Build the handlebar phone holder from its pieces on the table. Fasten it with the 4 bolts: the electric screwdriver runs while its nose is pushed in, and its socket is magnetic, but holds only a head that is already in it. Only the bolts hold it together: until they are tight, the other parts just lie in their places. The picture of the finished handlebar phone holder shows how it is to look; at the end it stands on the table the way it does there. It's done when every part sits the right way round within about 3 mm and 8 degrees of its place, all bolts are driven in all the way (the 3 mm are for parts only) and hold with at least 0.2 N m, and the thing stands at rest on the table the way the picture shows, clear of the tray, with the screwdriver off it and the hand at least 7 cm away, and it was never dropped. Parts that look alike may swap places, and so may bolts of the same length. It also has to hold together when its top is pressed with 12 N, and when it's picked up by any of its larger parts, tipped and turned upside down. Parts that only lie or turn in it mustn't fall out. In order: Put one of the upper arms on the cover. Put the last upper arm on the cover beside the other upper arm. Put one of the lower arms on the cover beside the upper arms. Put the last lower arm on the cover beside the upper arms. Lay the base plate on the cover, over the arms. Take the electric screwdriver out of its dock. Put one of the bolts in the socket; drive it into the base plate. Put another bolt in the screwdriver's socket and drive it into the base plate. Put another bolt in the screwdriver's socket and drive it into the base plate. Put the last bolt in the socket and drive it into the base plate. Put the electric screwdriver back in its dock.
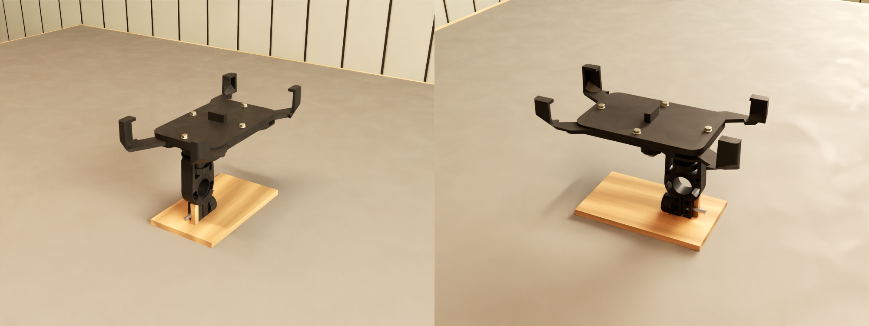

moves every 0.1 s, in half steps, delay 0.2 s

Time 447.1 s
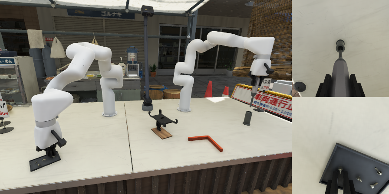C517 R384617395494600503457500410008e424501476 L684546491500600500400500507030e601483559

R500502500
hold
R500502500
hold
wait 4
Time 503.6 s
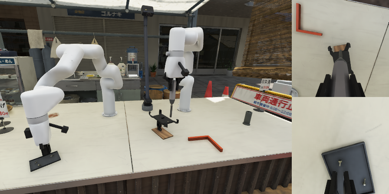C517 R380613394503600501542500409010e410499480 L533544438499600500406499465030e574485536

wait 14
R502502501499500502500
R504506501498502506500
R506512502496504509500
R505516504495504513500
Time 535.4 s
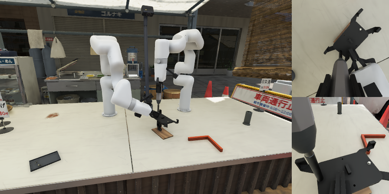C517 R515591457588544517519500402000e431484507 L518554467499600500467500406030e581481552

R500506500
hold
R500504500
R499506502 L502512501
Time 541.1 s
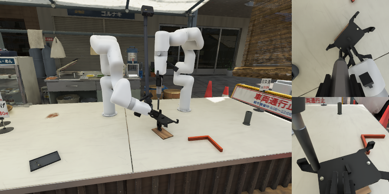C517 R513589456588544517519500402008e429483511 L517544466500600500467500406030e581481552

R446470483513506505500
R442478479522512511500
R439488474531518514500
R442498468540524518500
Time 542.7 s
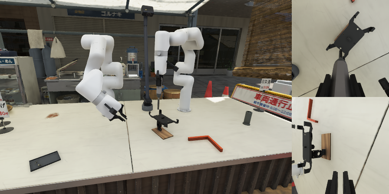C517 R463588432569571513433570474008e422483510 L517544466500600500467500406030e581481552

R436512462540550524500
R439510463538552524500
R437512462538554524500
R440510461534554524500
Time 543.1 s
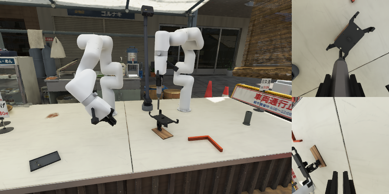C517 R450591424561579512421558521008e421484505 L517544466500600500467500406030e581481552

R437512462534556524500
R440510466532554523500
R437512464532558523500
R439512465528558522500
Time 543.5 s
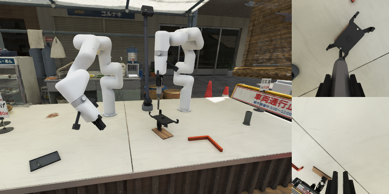C517 R437593416551585510431534563008e420486499 L517544466500600500467500406030e581481552

R439512463526558521500
R439510463525560523500
R439512465524560522500
R437512462522562521500
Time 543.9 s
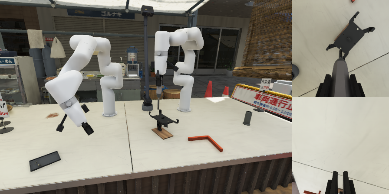C517 R424595408541591509461509592008e419489493 L517544466500600500467500406030e581481552

R437512464520562521500
R441510464518562520500
R437510462517564522500e494518472
R437512464515564521500
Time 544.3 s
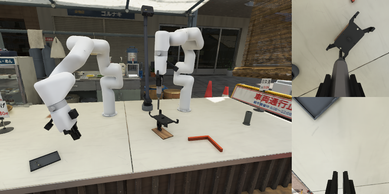C517 R411598401531595507505491599008e419492487 L517544466500600500467500406030e581481552

R439512463513564520500
R441512464510564519500
R437510462507566520500
R434510465507566520500
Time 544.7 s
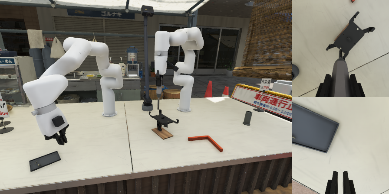C517 R398600393520598506552484584008e418497480 L517544466500600500467500406030e581481552

R439510463505564519500
R440512466503562519500
R442514468502558518500
R455518473501548513500
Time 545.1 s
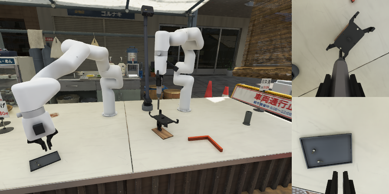C517 R385602385509600504586491550008e419503473 L517544466500600500467500406030e581481552

R468524479500538511500
R475528486499526508500
R488528493499514504500
R496528499
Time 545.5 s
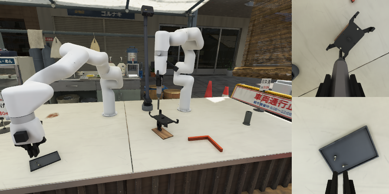C517 R375607380500600504598499519008e419509468 L517544466500600500467500406030e581481552

R500522500
R500518500
R500512500
hold
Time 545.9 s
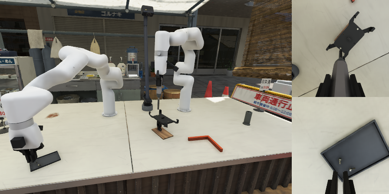C517 R374612379500600503599500515008e419512466 L517544466500600500467500406030e581481552

hold
hold
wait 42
R499500502494500500500
R499502502486502499500
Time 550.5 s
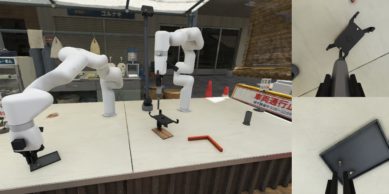C517 R374613379500600503599500515008e419512466 L517544466500600500467500406030e581481552

R499506504469502496500
R500512504457504494500
R496512509457504494500
R500512506464504494500
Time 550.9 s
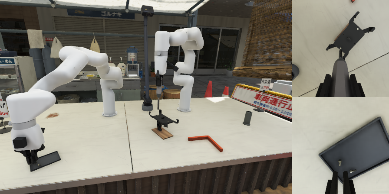C517 R374614380502599488599500514008e418505471 L517544466500600500467500406030e581481552

R499510504477502498500
R496512505489502500500
R503508499
R500506500
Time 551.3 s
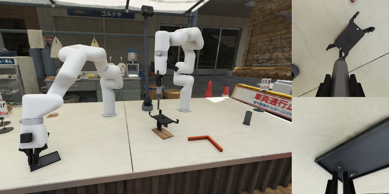C517 R374616381504594467599500512008e414502475 L517544466500600500467500406030e581481552

R500504500
R500504500
hold
hold
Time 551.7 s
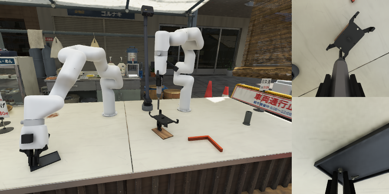C517 R374617381504594466599500512008e414502475 L517544466500600500467500406030e581481552

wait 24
R501502503
hold
R501504503
hold
hold
hold
R499504502
hold
hold
hold
hold
hold
hold
hold
hold
hold
hold
hold
hold
hold
hold
hold
hold
hold
hold
hold
hold
hold
hold
R501502503
hold
R499504502
R499504502
hold
hold
hold
hold
hold
hold
hold
hold
hold
hold
hold
hold
hold
hold
hold
hold
hold
hold
hold
hold
hold
R499504502500500500495
hold
hold
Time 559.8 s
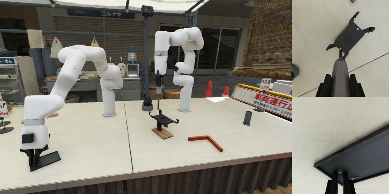C517 R374617381504594466599500512008e414502475 L517544466500600500467500406030e581481552

hold
R497498501
hold
R498504499
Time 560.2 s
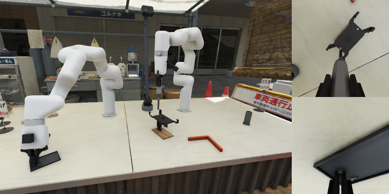C517 R374617382504594466599500512002e414502475 L517544466500600500467500406030e581481552

hold
hold
hold
hold
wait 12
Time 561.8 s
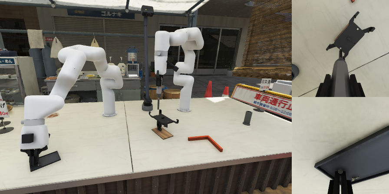C517 R374617381504594466599500512002e414502475 L517544466500600500467500406030e581481552

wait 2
R502500501 L503498499499502502500
R502494501 L508498497499508504500
R502484501500498500500 L516496493497516507500
R503472499500496500500 L524496488495526513500
R510464502501490503500 L534496485493536519500
R522462509500480504500 L544498481489548523500
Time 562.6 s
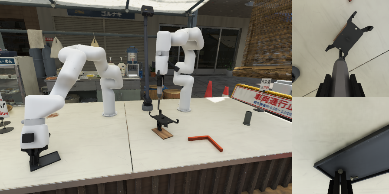C517 R374615382504594466599500512002e414501476 L520544465496600499459497409030e583481555

R531460514502468507500 L551496479485556526500e539502532
R543468521501454509500 L556496477481558527500
R559478525500444511500 L556496477478558528500
R566484530502436512500 L556496477474558528500
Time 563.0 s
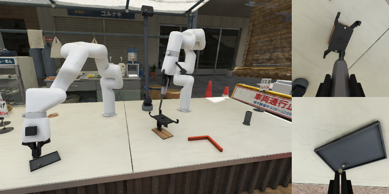C517 R379607384506594467595504530002e416495482 L529543461478597495431480430030e590481562

R567482531500434511500 L559494476472556528500
R567484533500432511500 L554494478469554524500
R567484533498432510500 L550496481470550522500
R566484530496434509500 L541496484473540519500
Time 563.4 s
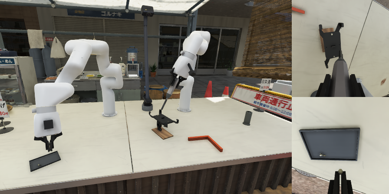C517 R393603390512595472571511570002e418490490 L541543456456589491416455470030e596482565

R567486531494434509500 L533498487477530515500
R569486532495432507500 L523498492483520510500
R567486531495432507500 L510498495491512505500
R567484533493432506500
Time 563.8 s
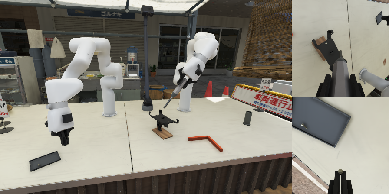C517 R407600397518595476528518594002e419487497 L549542453442581489419442502030e599483565

R567486533491434505500
R567486531490432505500
R569486532490432505500
R567486533488432502500
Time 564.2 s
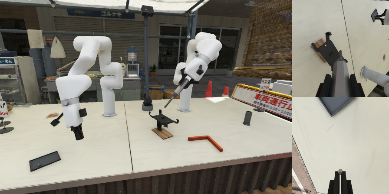C517 R421597404524595481479524595002e421484504 L550542453441580489419441506030e599483565

R566486530487434501500
R566486530487434501500
R569486532485434500500 L502498501499500502500
R565484532486436499500
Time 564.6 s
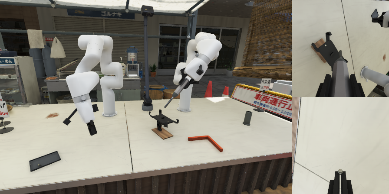C517 R435594411530594486436531571002e423483509 L550542453441580489419441506030e599483565

R567486533484434498500
R568482529482432497500
R566486530482436497500
R566486530480436496500
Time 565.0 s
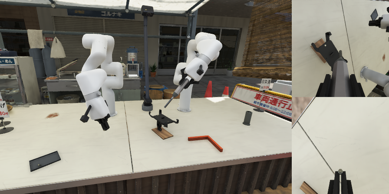C517 R450591417536593491412537528002e424482514 L550542453440580489420441506030e599483565

R567486533480436496500
R567484531479436494500
R567484531477436493500
R569484532477436493500
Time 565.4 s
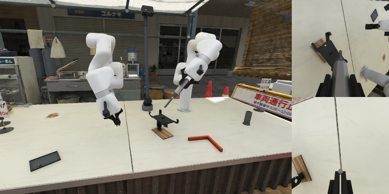C517 R464588424541591496411540479002e425481518 L550542453440580489420441506030e599483565

R570482530475436492500
R566484530474438490500
R567484531474438490500
R567484531472438489500
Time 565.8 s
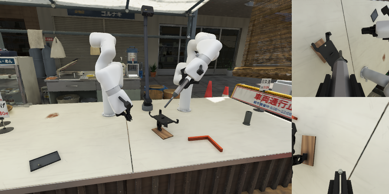C517 R478585430547588501433536435002e426481520 L550542453440580489420441506030e599483565

R567484531470440488500
R567484531471440486500
R567484531471442486500
R563486527473448487500
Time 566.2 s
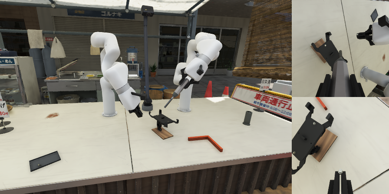C517 R492581437553585505472523407002e427481521 L550542453440580489420441506030e599483565

R557492525476454490500
R554494521480464492500
R545498518488476493500
R538502513493488495500
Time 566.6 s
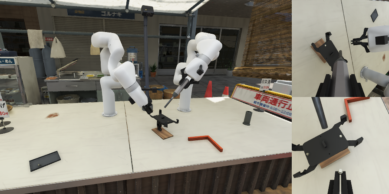C517 R505579443556582510510505401002e428481520 L550542453441580489420441506030e599483565

R533504509496494499500
R530506505
R526506504
R522506504
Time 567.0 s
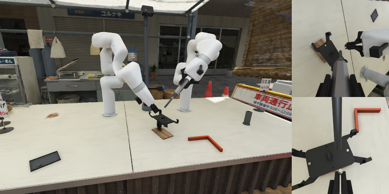C517 R513579445558581511519500402002e430482518 L550542453441580489420441506030e599483565

R516504502
R512502503
hold
R502500501
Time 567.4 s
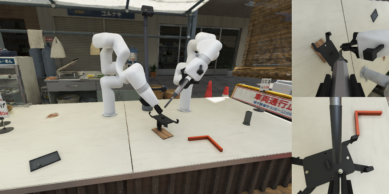C517 R518580446557581511519500402002e431482516 L550542453440580489420441506030e599483565

hold
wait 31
L500500500
L504510500498500506500
L510522497498500510500
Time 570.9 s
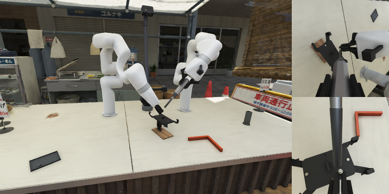C517 R518580446558581511518500402002e431482516 L550542453440580489420441506030e599483565

L508522497498500510500
L499514497
L496508499
L496504499
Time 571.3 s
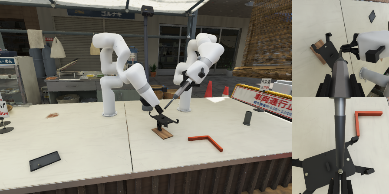C517 R518580446558581511518500402002e431482516 L551546452436576488423437507030e600483565

L496502500
L496500500
R502498501 L496500500
L496498500
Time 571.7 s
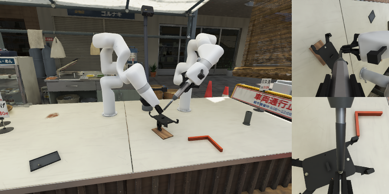C517 R518581446557581511518500402002e431482516 L550547452436576488423437507030e599483564

L494496500501500498500
L492494499501498496500
L484490496507494492500
L478486496511488487500
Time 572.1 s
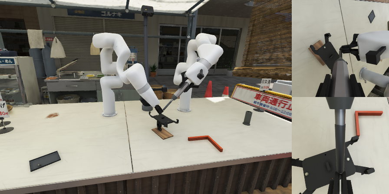C517 R518581446557581511518500402002e431482516 L550547452437577488422438507030e599483564

L474484496515482484500
R503496499 L475486497517478485500
L478488496520474488500
L480490496519472490500
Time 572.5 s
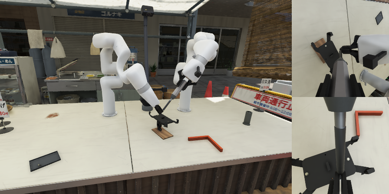C517 R518581446557581511518500402002e431482516 L546544451447584489416446493030e596482562

L484494498519470495500
L490496498518470498500
L494498500513478501500
hold
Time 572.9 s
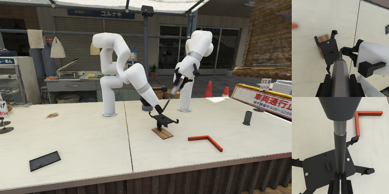C517 R518580446557581511519500402002e431482516 L542542451455589491417454469030e593481560

hold
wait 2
R500500500500500500514
R500500500500500500503
hold
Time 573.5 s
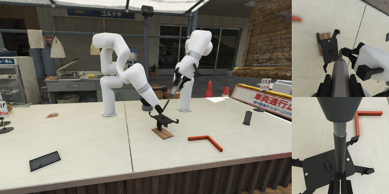C517 R518580446557581511519500402002e431482516 L542542451456589491419456461030e592481560

hold
R502500501
hold
hold
hold
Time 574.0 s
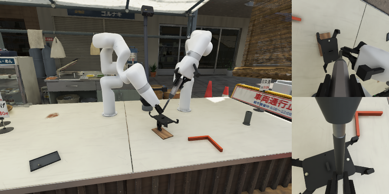C517 R518580446557581511519500402008e431482516 L542542451456589491419456461030e592481560

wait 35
R500498500
R498496499 L502498501
R494490498 L504496501
R490484498 L506494502502498501500
R486480497501500498500 L507494505505492498500
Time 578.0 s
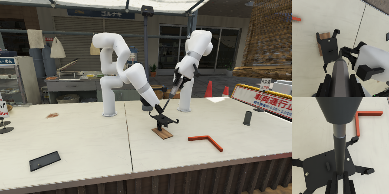C517 R518580446557581511519500402008e431482517 L542542451455589491419455462030e593481560

R486480499502500494500 L502494507507486492500
R486482499503500488492 L496494509511480489500
R493492502503500482500 L487496510512474485500
R496506505506500474500 L482498512516468482500
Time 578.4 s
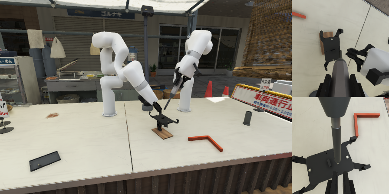C517 R515575445561579511519500402008e429481520 L542541452460591492421462452030e592481561

R504518506508500464500 L474500516516464481500
R508526507508500458500 L477500515516460481500
R510532508507500460500 L476500516514460480500
R513526505507500466500 L474500516513462479500
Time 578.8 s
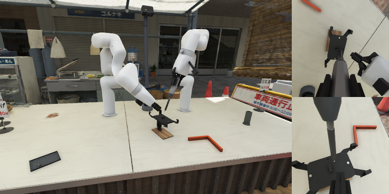C517 R515578447577561515519500402000e429482516 L538541455475597495433479429030e589481559

R513528505506500474500 L473500515511460478500
R515524506502500484500 L478502513510462480500
R517520505501500492500 L480504512507470483500
R520520504 L486508509505476487500
